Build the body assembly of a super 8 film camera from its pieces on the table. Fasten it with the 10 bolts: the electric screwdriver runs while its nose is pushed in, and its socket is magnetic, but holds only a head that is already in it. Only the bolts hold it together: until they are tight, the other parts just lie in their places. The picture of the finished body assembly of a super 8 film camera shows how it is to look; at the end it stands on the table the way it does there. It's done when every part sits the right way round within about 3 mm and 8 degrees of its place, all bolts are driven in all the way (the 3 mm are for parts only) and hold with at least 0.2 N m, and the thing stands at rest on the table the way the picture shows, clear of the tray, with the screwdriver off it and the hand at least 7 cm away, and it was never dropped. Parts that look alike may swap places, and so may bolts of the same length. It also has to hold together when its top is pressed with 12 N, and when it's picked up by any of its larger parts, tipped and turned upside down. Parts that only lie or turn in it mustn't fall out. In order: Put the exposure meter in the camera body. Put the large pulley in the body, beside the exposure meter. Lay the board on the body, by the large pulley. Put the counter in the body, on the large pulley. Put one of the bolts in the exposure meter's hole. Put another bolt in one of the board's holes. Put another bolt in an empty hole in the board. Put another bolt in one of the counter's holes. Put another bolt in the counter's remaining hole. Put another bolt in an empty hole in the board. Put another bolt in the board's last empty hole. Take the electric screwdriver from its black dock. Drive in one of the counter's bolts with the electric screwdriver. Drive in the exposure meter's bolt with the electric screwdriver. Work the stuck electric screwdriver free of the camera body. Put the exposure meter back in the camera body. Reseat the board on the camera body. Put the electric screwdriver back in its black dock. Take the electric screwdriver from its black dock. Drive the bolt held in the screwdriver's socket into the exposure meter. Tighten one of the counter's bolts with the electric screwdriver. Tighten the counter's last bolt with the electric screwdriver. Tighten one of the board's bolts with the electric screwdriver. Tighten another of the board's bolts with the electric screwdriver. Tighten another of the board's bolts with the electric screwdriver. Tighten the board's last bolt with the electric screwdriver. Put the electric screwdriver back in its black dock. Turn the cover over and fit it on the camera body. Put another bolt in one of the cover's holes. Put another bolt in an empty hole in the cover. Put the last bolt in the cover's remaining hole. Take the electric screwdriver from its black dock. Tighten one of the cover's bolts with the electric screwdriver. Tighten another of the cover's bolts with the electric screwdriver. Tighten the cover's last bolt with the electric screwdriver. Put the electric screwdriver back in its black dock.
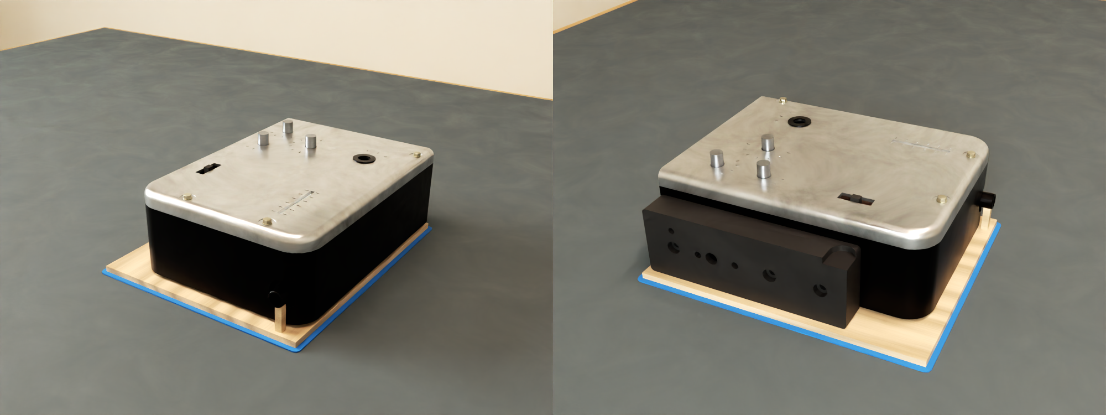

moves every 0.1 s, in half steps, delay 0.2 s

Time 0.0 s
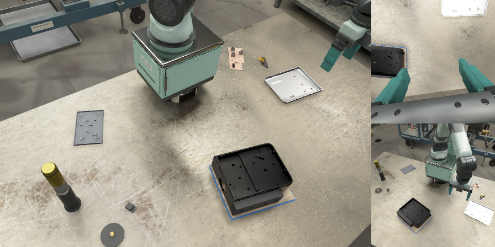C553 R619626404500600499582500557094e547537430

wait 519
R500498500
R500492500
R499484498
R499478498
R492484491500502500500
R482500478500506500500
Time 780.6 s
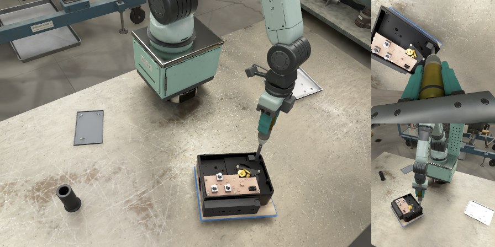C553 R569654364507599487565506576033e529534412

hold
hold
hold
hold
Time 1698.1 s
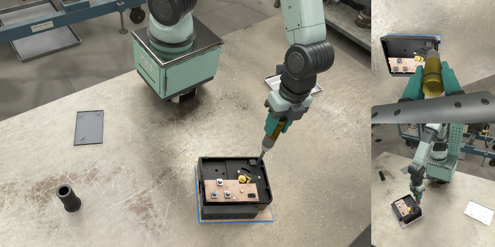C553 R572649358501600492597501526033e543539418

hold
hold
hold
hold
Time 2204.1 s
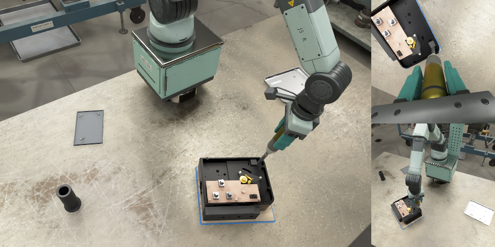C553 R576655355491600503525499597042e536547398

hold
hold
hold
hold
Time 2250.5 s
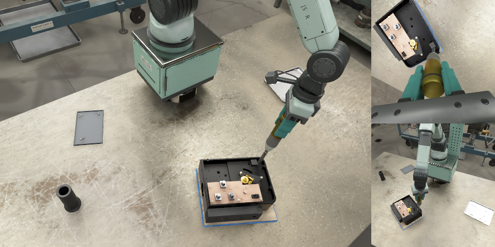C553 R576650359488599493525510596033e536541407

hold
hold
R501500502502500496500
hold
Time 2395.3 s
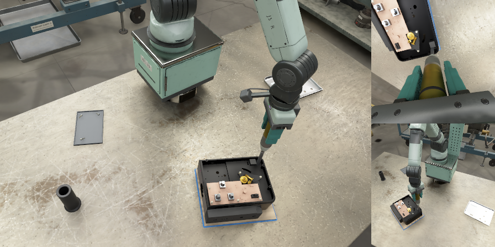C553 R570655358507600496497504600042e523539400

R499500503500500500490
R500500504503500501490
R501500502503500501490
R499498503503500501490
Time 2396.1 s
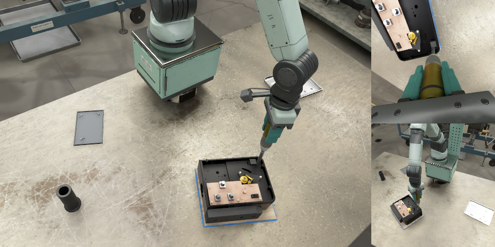C553 R570655358506600495497505600033e524539401

hold
hold
hold
hold
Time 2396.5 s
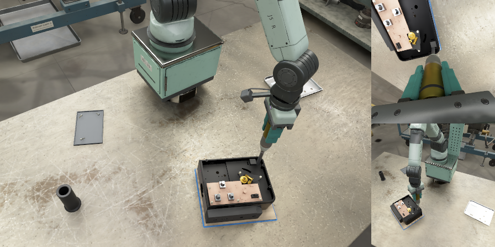C553 R570655358506600495497505600033e524539400

hold
hold
hold
hold
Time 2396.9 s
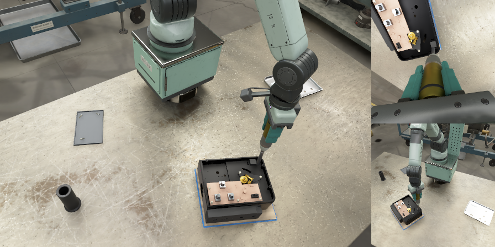C553 R570655358507600495497505600033e524539401

hold
hold
hold
R499504503
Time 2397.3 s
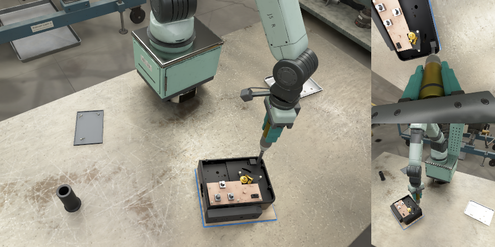C553 R570655358507600495497505600033e524539401

R499500503
hold
hold
hold
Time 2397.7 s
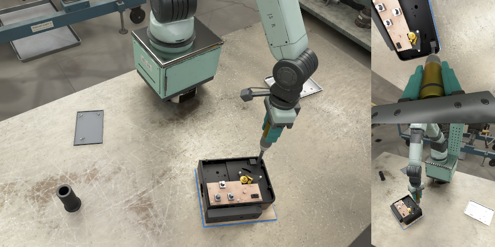C553 R570655358507600494497506600033e524539401

hold
hold
hold
R498500501503500498500
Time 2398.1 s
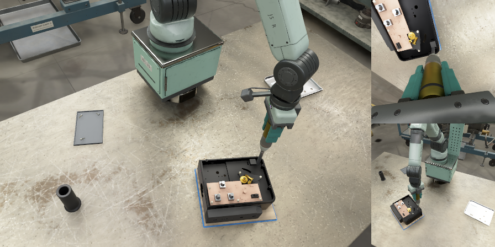C553 R570655358506600495497505600033e524539401

R499500498505500497500
R498498497507500496500
R498500497507500496500
R494500499506500494500
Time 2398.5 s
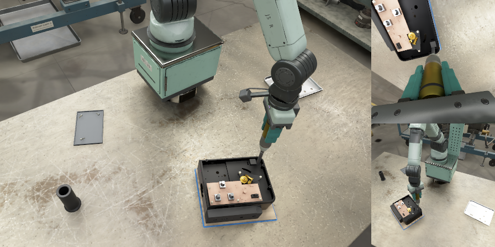C553 R569655358508600496497504600033e523539400

R494502501503500493500
R494500501504500495500
R497498502504500495500
R498498501503498498500
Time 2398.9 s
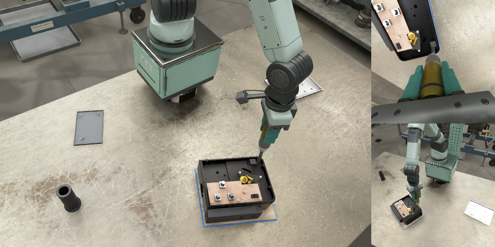C553 R568655357511599497498503600033e520539399

R504498500507498503500
R506498499507500503500
R506498499508500505500
R505498497
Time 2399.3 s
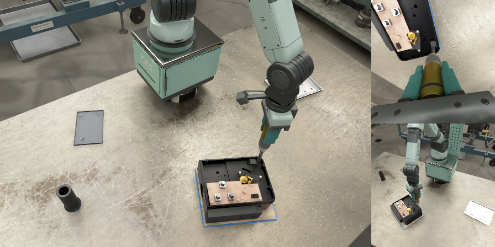C553 R569655357510599498497502600033e520539399

R503502501506500501500
R499498503504500500500
R496500505502500496500
R494500506502500496500
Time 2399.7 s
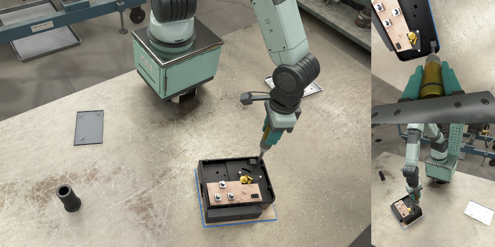C553 R569655356508600500497500600033e522540398

hold
R499498503
hold
hold
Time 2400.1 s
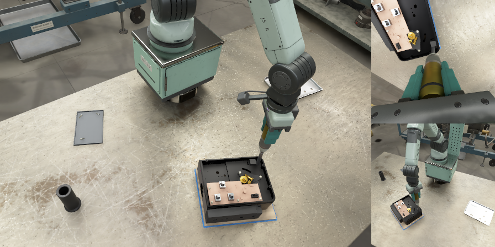C553 R569654357510599499498502600033e521540398

hold
R499500503
hold
R500500500504498500500
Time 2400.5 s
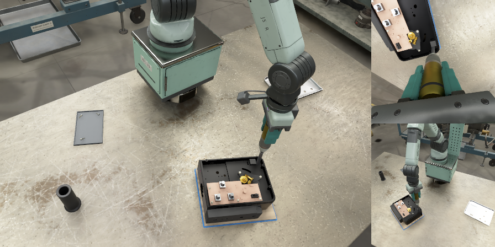C553 R569654357510599498498502600033e521539399

R499500503
hold
hold
hold
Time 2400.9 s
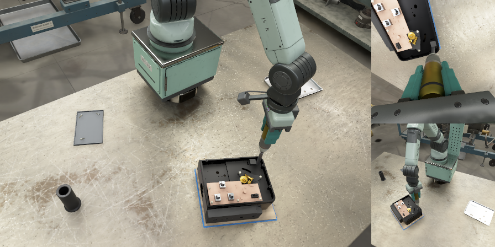C553 R569654357510600499497501600033e521540398

R499500498506500501500
R500500496507500500500
R498498497507500500500
R498498497506500499500
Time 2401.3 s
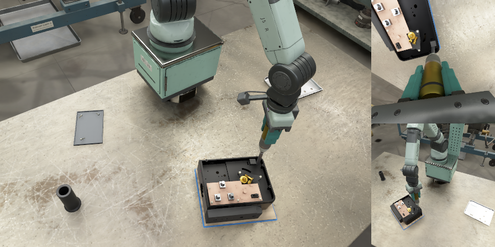C553 R569654356510599500497500600033e520540398

R493500500
R493500500504500495500
R496498500
hold
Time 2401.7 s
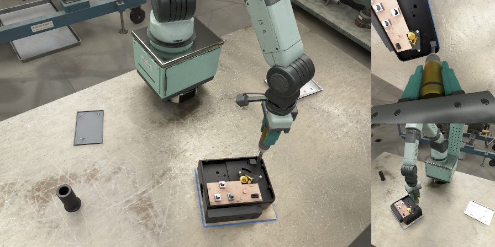C553 R568654356512599501497499600033e519540397

R504498500505500504500
R506498499506500506500
R506498499506500506500
R504498500506500506500
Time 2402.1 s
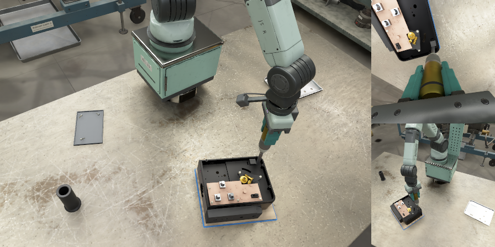C553 R569654356510599502497499600033e520541397

R503498501
R498498501
R494500501502498499500
R494500501502498496500
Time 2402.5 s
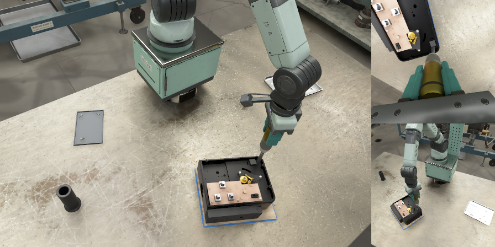C553 R570654355509600502497498600033e521541396

R495500503502500496500
hold
hold
R500498500
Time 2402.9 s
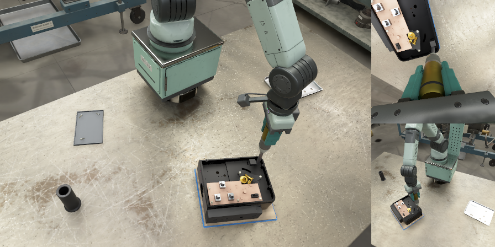C553 R569654356510599502497499600033e520541397

R498500501
R498498501
hold
hold
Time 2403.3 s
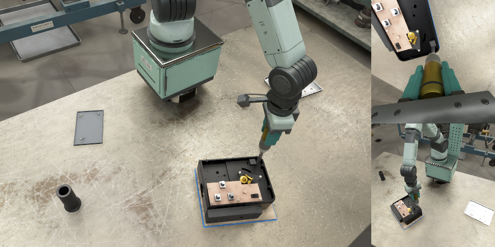C553 R569654356511599502497498600033e519541397

R498500501
R498498501
hold
R498498501502500503500
